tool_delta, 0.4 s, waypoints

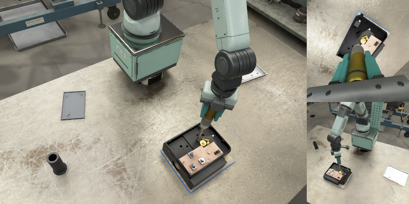R 227 594 410, 0 100 0, 96 0 -27, 33. Camera 829, 6 80 60, 100 -8 0

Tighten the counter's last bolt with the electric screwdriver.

R500500496500501500490
